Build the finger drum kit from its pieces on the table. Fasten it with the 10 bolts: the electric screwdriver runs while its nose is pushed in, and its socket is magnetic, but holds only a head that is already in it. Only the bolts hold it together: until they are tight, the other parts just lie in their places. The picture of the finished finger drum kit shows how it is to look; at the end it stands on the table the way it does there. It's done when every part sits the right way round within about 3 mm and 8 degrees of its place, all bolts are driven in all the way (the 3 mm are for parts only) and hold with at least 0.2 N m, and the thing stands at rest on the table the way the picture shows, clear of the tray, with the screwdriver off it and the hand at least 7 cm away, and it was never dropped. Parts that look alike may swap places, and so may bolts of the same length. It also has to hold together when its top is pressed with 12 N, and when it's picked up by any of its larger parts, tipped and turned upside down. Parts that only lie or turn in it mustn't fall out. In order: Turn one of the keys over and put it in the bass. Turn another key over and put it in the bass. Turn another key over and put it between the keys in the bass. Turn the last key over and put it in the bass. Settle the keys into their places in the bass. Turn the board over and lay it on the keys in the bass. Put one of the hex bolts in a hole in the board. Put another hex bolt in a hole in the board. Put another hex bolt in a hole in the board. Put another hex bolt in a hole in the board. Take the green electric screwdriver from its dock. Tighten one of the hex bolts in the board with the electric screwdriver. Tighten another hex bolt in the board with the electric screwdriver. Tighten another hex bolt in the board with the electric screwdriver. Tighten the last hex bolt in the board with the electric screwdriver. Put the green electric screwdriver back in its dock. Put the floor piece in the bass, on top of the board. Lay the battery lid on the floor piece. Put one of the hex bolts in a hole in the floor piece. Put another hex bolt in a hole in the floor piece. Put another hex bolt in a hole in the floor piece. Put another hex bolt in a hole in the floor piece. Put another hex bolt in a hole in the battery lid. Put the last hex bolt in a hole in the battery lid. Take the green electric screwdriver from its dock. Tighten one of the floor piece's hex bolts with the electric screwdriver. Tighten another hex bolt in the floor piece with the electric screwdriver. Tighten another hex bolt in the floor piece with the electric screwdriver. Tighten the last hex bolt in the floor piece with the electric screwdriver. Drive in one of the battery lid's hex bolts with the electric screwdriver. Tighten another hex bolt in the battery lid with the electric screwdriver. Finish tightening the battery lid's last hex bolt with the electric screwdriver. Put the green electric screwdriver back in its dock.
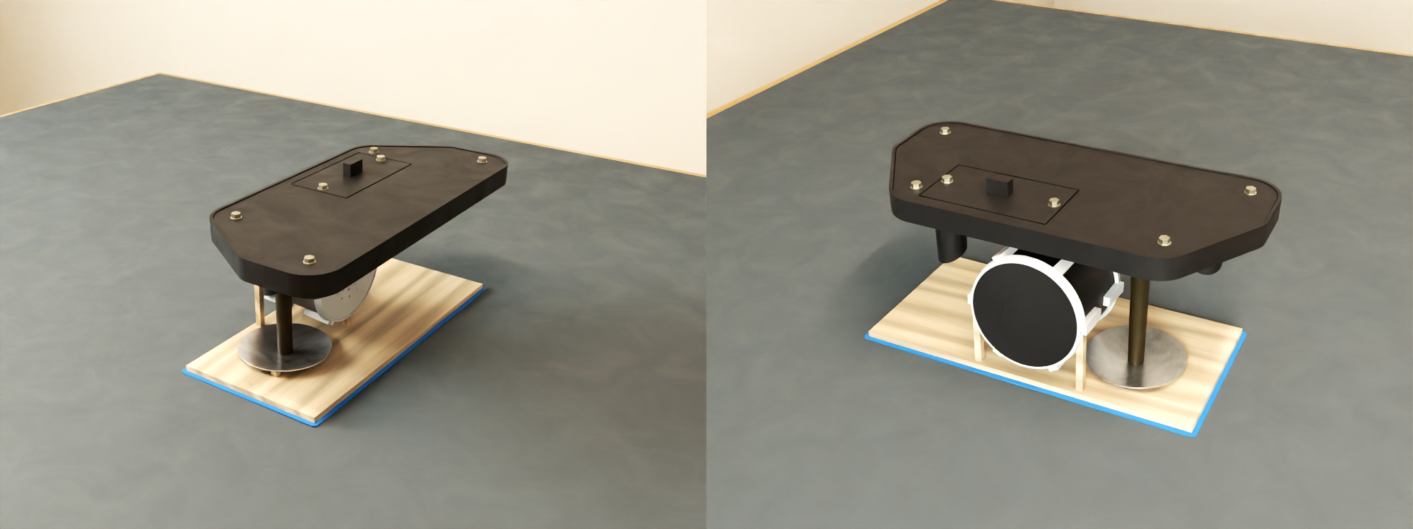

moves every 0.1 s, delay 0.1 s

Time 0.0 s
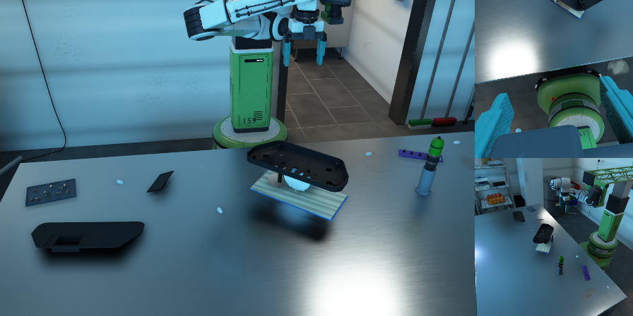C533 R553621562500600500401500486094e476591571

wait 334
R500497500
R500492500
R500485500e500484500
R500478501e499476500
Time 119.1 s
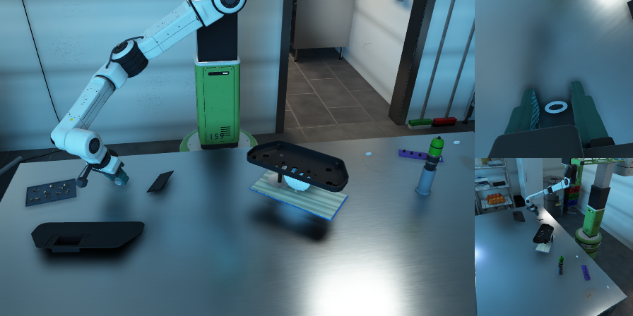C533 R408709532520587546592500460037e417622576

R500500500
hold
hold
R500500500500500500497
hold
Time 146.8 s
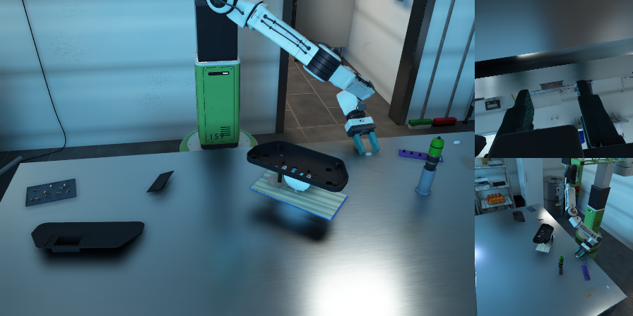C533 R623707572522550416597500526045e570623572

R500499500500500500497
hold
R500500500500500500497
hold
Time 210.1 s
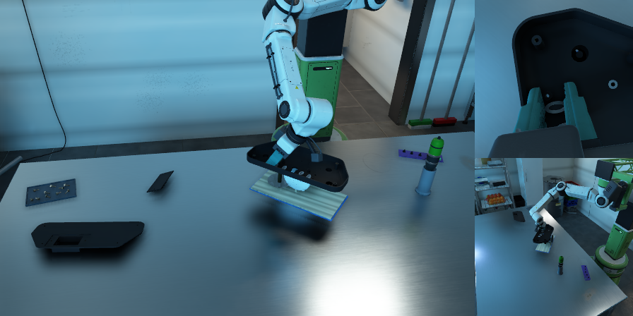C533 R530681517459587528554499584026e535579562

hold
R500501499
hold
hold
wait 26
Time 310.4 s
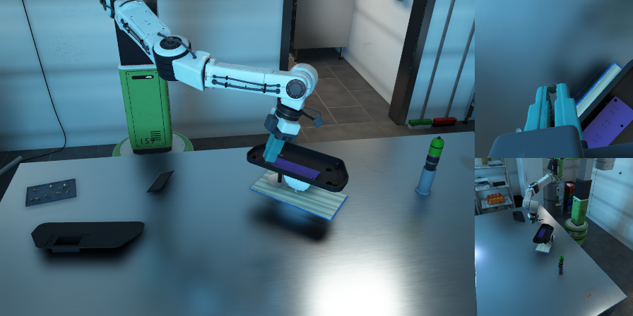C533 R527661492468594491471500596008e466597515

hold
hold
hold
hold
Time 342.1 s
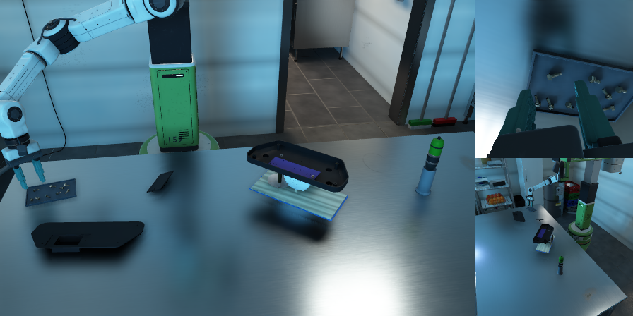C533 R344702516514598485572501569044e359610597

R501501500502500501500
R501503500502499502495
R501503500503499503500
R500503500503500503500
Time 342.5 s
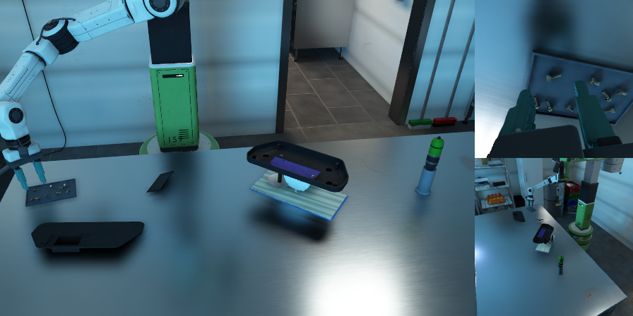C533 R345704516511599488572500570039e358609595

R500502500503500503495
R501503500503499503500
R501503500503499503495
R501503500503499503500
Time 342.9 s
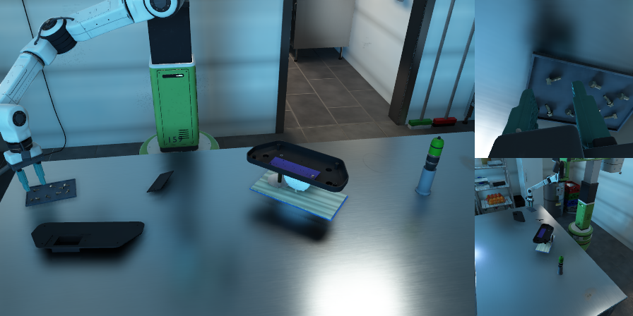C533 R345705516507599492571500570039e358608592

R500502500503500503500
R501503500503500503495
R501503500503499503500
R501503500503499503495
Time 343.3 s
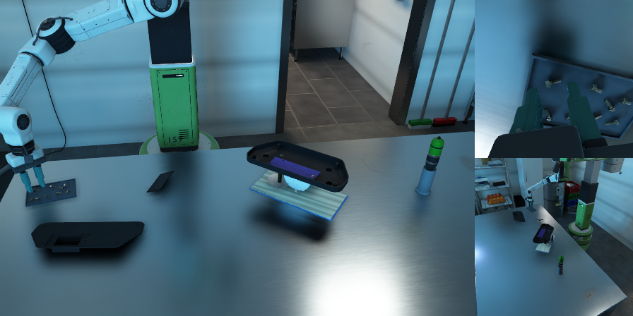C533 R345706516502600497570500571025e358607589

R500503500503500503500
R500503500502500502497
R500504500
R500506500
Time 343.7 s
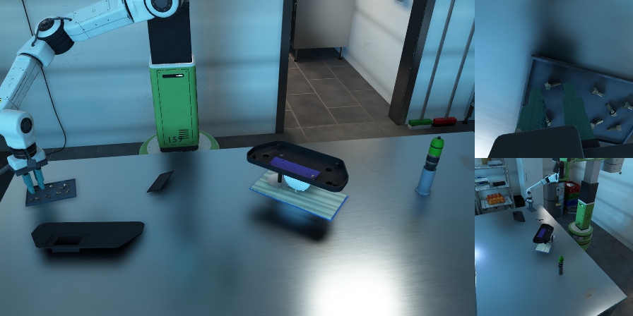C533 R345708516500600500570500571021e358607587

R500507500
R500505500
hold
hold
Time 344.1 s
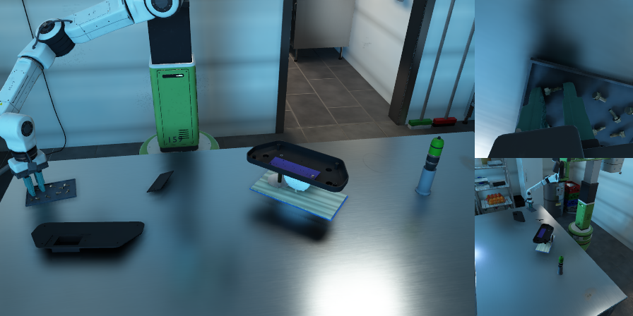C533 R345710516500600499570500571021e358608586

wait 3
R501500500501500500497
hold
R500500500500500500500
hold
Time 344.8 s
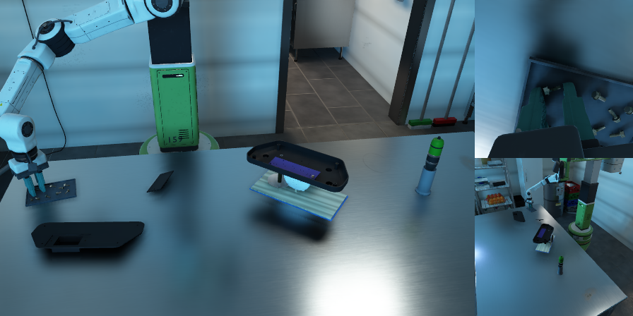C533 R346710516500600500570500571020e358608586

R500500500500500500497
R500500500500500500497
hold
R500500501500500500497
hold
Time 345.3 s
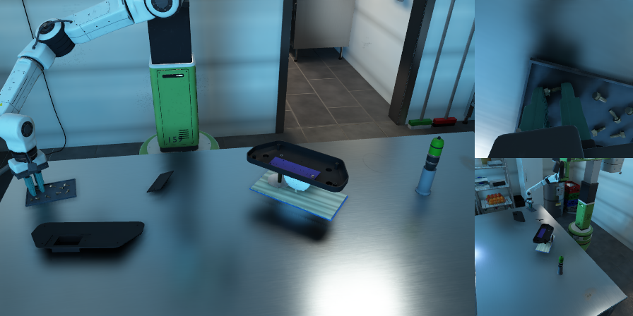C533 R345710516500600500570500571017e358608586

hold
R500500500500500500497
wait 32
R500499500
R501494500500501500500
R501490500500503500500
R500491499500509500500
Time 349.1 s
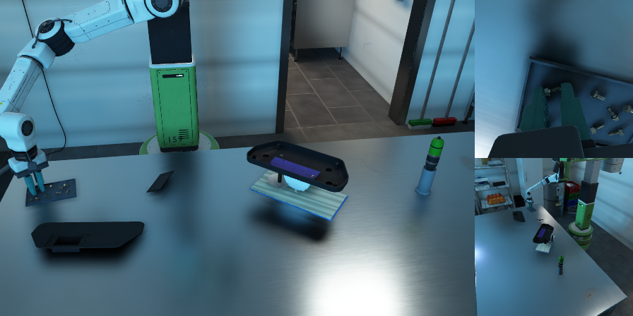C533 R346708516500600500572500570017e358607586

R500495499500515500500
R500497499500521500500
R500498499500525500500
R500499499500528500500
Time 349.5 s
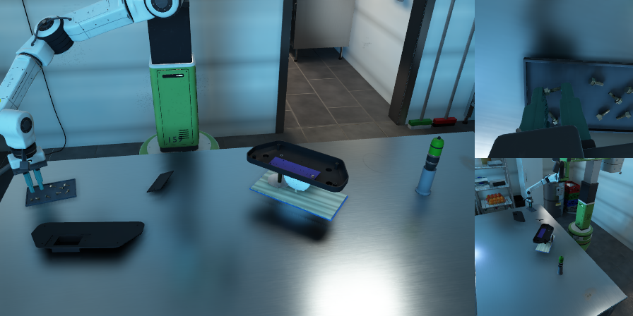C533 R346707516500600500588500547017e358606586

R500500499500530500500e502505501
R500500499500530500500
R499500499500530500500
R499500499500530500500
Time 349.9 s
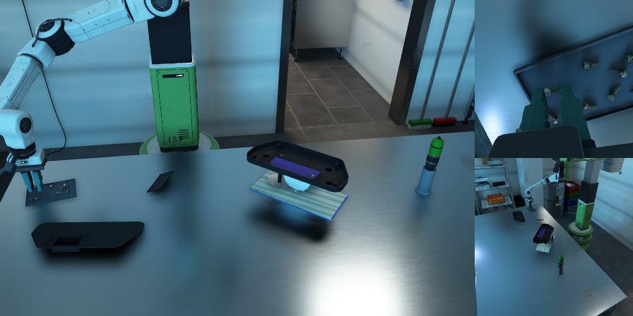C533 R345707516500600500600500504017e358608586

R499499499500530500500
R499499500500530500500
R499500500500530500500
R499500501500529500500
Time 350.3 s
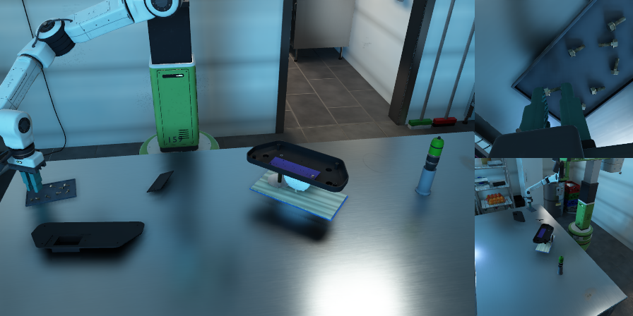C533 R345707515500600500592500461017e358608587

R499500501500529500500
R499500501500530500500
R499500501500529500500
R499500502500527500500
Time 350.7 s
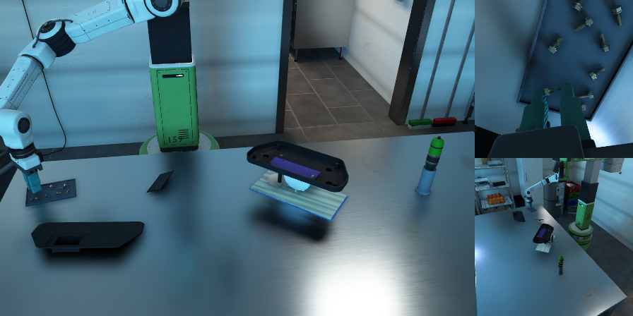C533 R345707516501600500567499426017e359609587

R500500502500524500500
R500501501500519500500
R500502500500514500500
R500503501500509500500
